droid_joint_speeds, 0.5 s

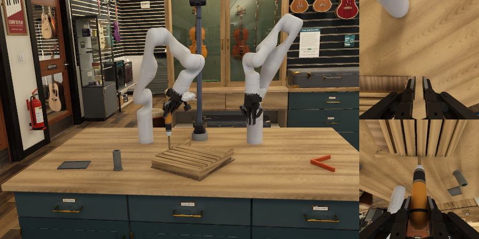R joints 39 35 -4 77 11 100 16, 371 -123 256, -28 -47 -84, 87 -50 -1, 31. L joints -66 26 -96 129 31 58 162, 296 294 195, 0 -1 -100, 50 87 -1, 14. Camera 2002 176 633, -96 -14 -24, -14 99 -4

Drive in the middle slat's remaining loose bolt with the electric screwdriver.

[0.00, 0.00, 0.00, 0.00, 0.00, 0.00, 0.00, 0.75, 0.00, 0.00, 0.00, 0.00, 0.00, 0.00, 0.00, 0.83]
